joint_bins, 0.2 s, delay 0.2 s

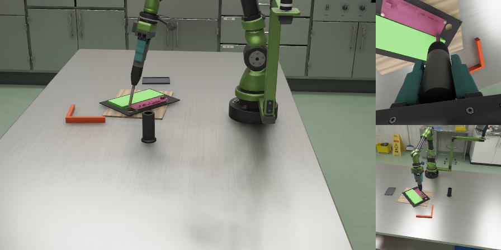R joints 1 7 -11 110 -2 62 -28, 397 -39 193, 22 13 -97, 12 98 16, 38. Camera 156 1829 712, 4 -92 -38, -100 -4 1

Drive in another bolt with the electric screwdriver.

135 120 124 144 153 116 103 77
